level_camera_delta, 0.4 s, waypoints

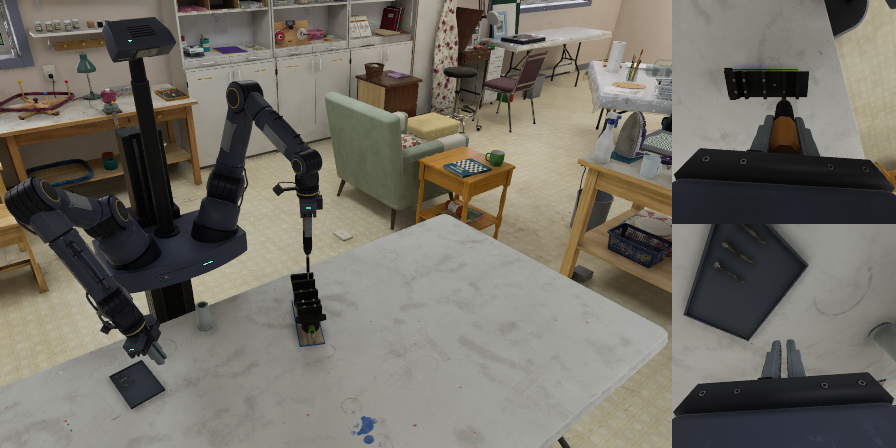R -480 1020 1023, 35 93 7, 6 -10 99, 7. L -79 777 1324, -1 100 0, -10 0 99, 28. Base. Camera 1081, 1 50 87, 100 -1 0

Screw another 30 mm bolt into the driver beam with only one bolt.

R449512489482446519501 L500499499500500500472 B500500500
